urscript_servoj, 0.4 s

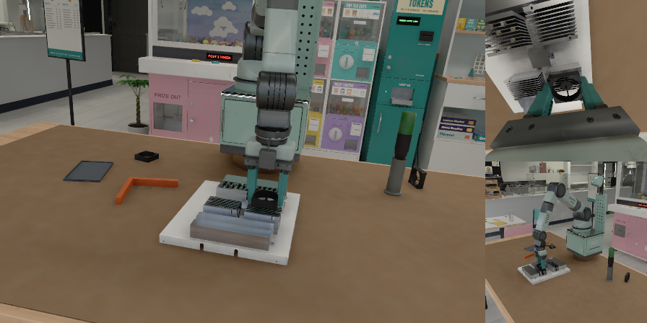R joints -14 49 -2 107 4 24 10, 454 72 88, 0 0 -100, 2 100 0, 52. Camera 1210 152 428, -93 -17 -33, -20 98 7
servoj([-0.2450, 0.8531, -0.0318, 1.8722, 0.0639, 0.4176, 0.1791])
rq_move(113)

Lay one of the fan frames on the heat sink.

servoj([-0.2416, 0.8627, -0.0305, 1.8683, 0.0626, 0.4113, 0.1753])
rq_move(140)
